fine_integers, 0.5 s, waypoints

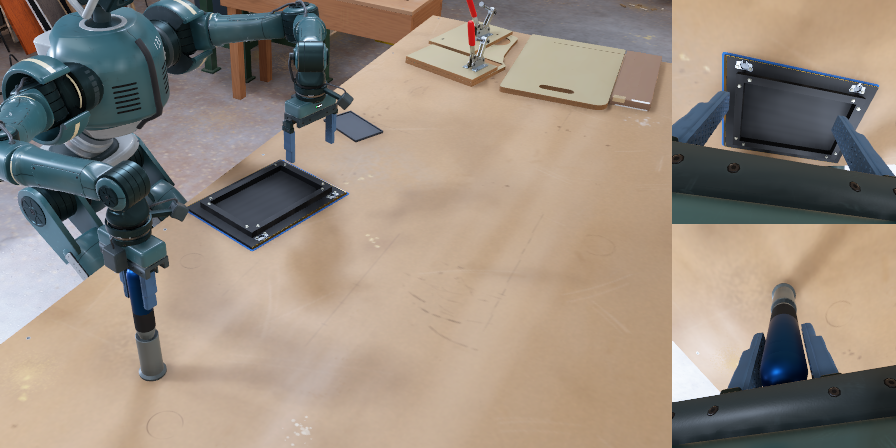R 525 -491 176, 0 -1 -100, 99 -16 0, 38. L 508 82 171, 0 0 -100, -25 -97 0, 110. Base. Camera 1250 -1172 991, -39 72 -58, 87 49 2
52477,-49086,17644,23880,20306,-146,3751,50810,8220,17084,31144,-4000,-16,11000,0,0,0

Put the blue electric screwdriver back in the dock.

52477,-49086,17644,24059,20248,-25,6195,50782,8249,17107,31139,-4094,14,11000,-2,-8,8
